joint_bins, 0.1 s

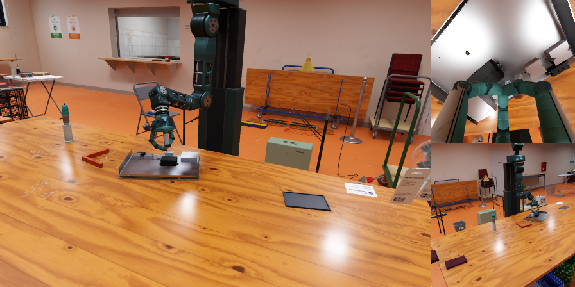R joints 13 -4 113 37 -90 120, 384 0 66, 1 1 -100, -59 -81 -1, 0, tips 0 -8 136, 7 4 136, -7 4 137. Torso joints 715. Base. Camera 1225 714 494, -83 -45 -34, -49 87 5

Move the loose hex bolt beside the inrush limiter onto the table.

143 131 124 132 121 118 0 128 128 128 128 128 128 128 128 128 128 128 128 128
